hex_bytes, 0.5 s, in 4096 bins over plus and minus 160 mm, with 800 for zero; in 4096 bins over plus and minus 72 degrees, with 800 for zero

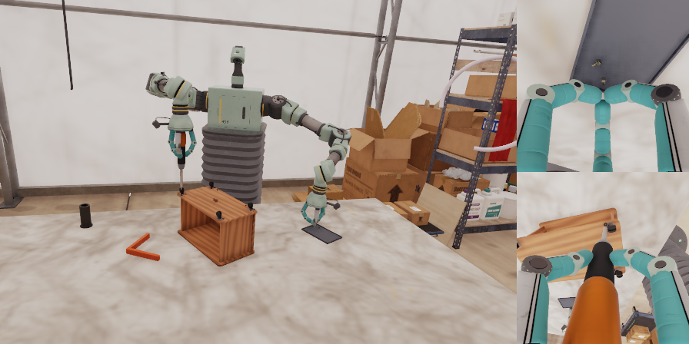R -266 364 1268, 3 100 -4, 2 4 100, 22, tips 0 -21 144, 16 8 144, -15 10 144. L 281 683 1399, -8 100 3, 3 3 -100, 5, tips 0 10 133, 9 -5 133, -9 -6 132. Base. Camera 705, 2 31 95, 100 -6 0

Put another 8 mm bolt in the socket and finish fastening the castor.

7FF8058D8800800800F268008008008008008008008008007FE80A7FD800800800F70800800800800800800800800800800800800
